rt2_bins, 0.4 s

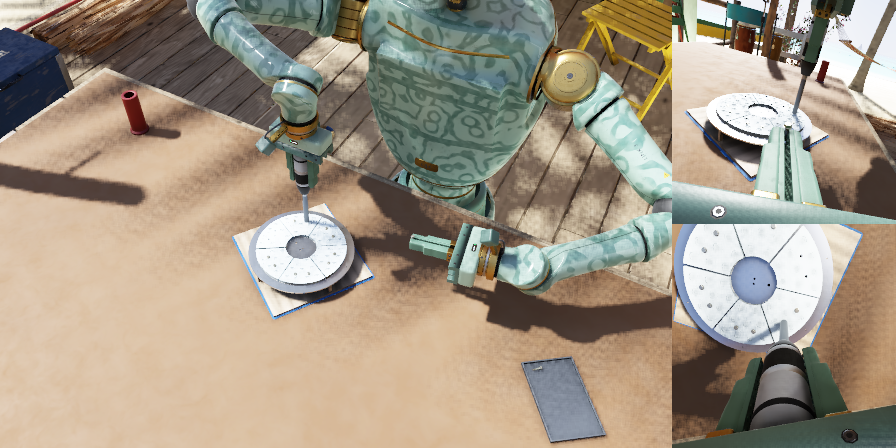R 463 -144 169, 0 1 -100, 1 -100 -1, 33. L 464 109 120, 15 -99 -7, -99 -15 0, 2. Base. Camera 1157 340 976, -57 -34 -75, -51 86 0

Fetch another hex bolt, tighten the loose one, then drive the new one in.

0 128 128 128 128 128 128 203 128 128 128 128 128 128 243 128 128 128
